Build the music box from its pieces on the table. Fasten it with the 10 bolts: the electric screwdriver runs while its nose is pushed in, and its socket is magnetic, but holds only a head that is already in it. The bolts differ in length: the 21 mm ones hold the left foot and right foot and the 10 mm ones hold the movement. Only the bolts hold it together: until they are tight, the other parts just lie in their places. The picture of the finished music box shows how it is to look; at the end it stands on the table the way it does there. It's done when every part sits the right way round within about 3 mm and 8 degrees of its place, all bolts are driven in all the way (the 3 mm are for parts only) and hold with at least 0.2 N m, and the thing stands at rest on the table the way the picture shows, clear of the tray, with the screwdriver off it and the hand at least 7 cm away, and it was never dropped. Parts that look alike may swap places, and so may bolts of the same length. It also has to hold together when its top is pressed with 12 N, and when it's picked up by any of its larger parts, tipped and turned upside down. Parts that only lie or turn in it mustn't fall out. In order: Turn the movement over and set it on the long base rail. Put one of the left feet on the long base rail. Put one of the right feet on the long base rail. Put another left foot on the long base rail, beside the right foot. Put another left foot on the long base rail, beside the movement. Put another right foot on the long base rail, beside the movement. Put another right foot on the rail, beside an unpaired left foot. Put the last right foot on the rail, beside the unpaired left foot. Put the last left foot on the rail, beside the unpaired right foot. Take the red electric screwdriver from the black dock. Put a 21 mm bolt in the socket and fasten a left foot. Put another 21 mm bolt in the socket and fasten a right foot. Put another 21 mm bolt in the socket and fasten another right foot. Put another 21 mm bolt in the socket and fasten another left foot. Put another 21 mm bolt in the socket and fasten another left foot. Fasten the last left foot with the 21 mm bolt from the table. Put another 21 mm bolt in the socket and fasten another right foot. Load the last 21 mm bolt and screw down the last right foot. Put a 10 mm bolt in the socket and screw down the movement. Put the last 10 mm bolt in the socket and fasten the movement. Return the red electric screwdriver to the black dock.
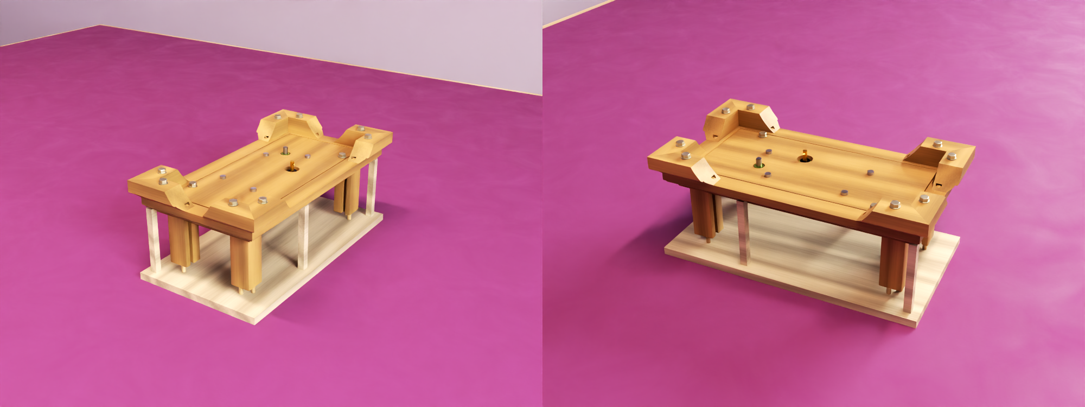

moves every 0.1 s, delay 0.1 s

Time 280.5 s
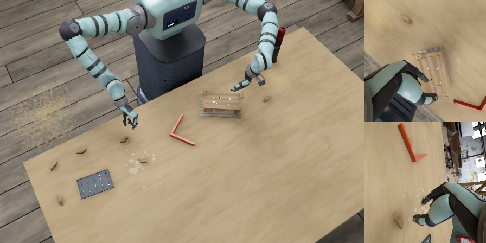C559 R441852454477590463588503453018t513518605i513561606m505537562e389761515 L564828490422554469464420452018t512482605i513439605m506463562e602781566

R495518499496503501500
R500509502
R501502502
hold
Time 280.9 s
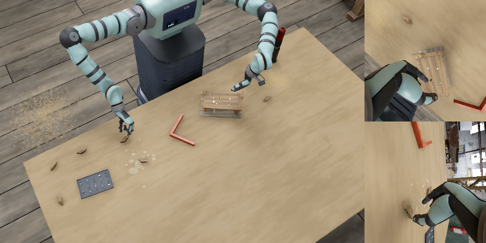C559 R436860451473587458585501448018t513518605i513561606m505537562e387768513 L564828490422554469464420452018t512482605i513439605m506463562e603781566

R500498501
hold
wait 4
R500499502
R499506500
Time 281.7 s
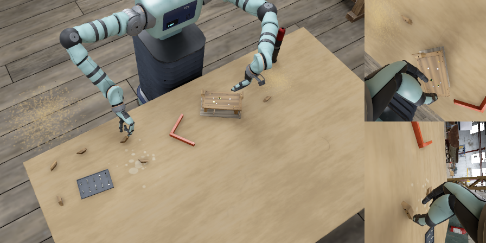C559 R437861451473587458585501448018t513518605i513561606m505537562e387769512 L564828490422554469464420452018t512482605i513439605m506463562e602781566

R498514498
R499515498
R499513499
R500512501
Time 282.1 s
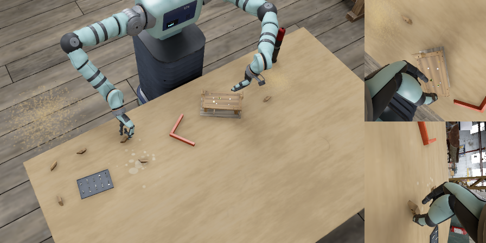C559 R436867450473587458585501448018t513518605i513561606m505537562e387774511 L564828490422554469464420452018t512482605i513439605m506463562e602781566

R500511502
R500506502
R500500502499499501500
hold
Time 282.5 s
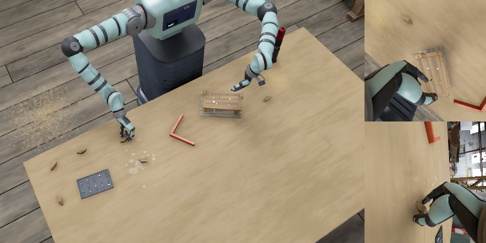C559 R436871450473587458586501448018t513518605i513560606m505537562e386779510 L564828490422554469464420452018t512482605i513439605m506463562e603781566

R500498501500500500500
Rt500505500i500496500
Rt500510500i500490500
Rt500504499i500496499
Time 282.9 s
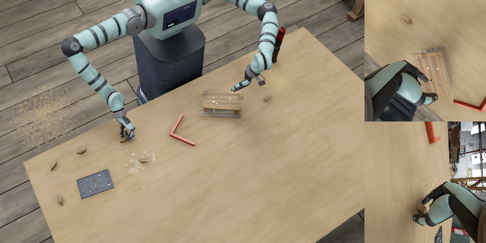C559 R436871450473587458586502449015t513520605i513559606m505537562e386779510 L564828490422554469464420452018t512482605i513439605m506463562e602781566

Rt501508498i501492498m500500499
Rt501511497i501489497m500500497
Rt501512497i501489497
Rm500500497
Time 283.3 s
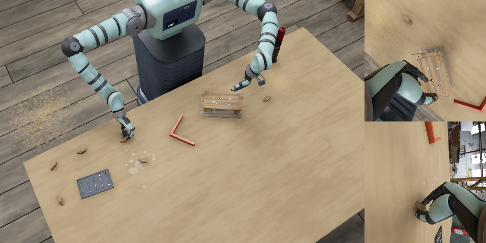C559 R436871450473587458586502449003t513528604i513550605m505537560e386779510 L564828490422554469464420452018t512482605i513439605m506463562e602781566

Rm500500497
hold
Rm500500497
hold
Rm500500498
Rm500500498
Rm500500498
Rm500501498
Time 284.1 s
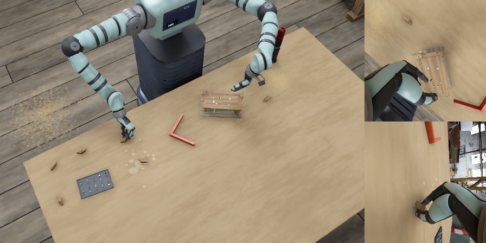C559 R436871450473586458586502449003t513528604i513550605m506537554e386779510 L564828490422554469464420452018t512482605i513439605m506463562e602781566

R499491501
R499482502
R504475503501497498500
R509471505502492495500
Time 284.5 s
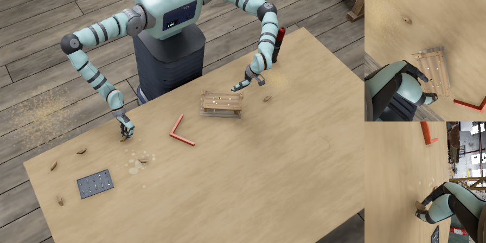C559 R436866450474587458586501449003t513528604i513550605m506538553e387775511 L564828490422554469464420452018t512482605i513439605m506463562e602781566

R519472510503488493500
R531474514504486491500
R539478516504486491500
R543481517504487491500
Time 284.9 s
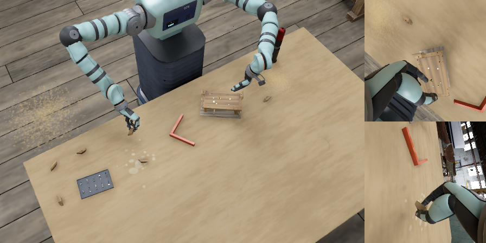C559 R447855454491591459594494465003t513528604i513550605m506538553e388766513 L564828490422554469464420452018t512482605i513439605m506463562e602781566

R544484518504487491500
R544486518504488492500t500508497
R545488518504488493500
R546489519503488493500
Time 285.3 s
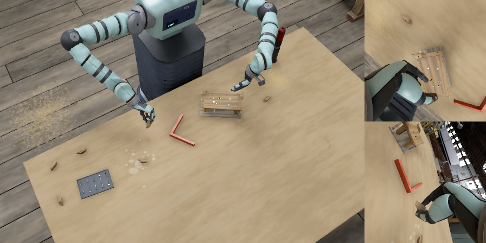C559 R468849461509593464597484482003t513528604i513550605m506538553e389769511 L564828490422554469464420452018t512482605i513439605m506463562e602781566

R546489519503489492500
R546489518503489493500t501508498
R547489518503490493500
R547490518503490493500
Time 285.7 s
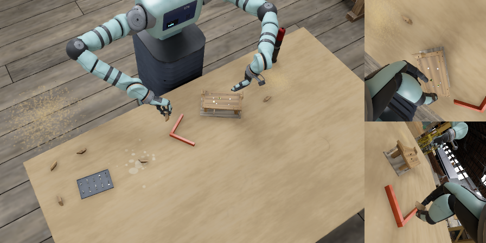C559 R488845468524593471597474498003t513528604i513550605m506538553e394774503 L564828490422554469464420452018t512482605i513439605m506463562e602781566

R547491518503490494500
R548490518502490494500e527519478
R547489517502491493500
R547489518503491494500
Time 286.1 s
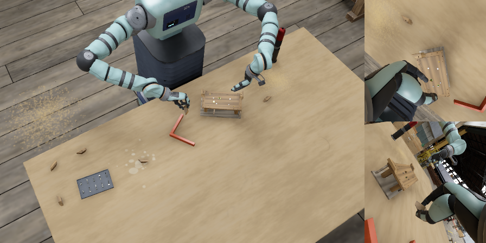C559 R510841475536591480593465511003t513528604i513550605m506538553e404781493 L564828490422554469464420452018t512482605i513439605m506463562e603781566

R547488518502491494500
R547488518502492494500
R546488518502492494500
R546489519502492494500
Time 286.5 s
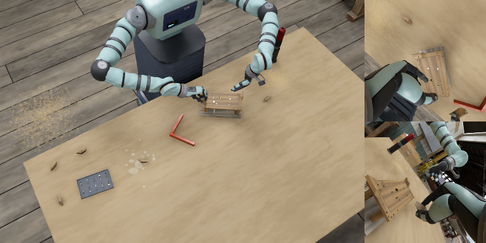C559 R531837482546588489588457521003t513528604i513550605m506538553e419787485 L564828490422554469464420452018t512482605i513439605m506463562e603781566

R544489518502493495500
R540489517502494496500
R532490514501495496500
R522493509501497497500
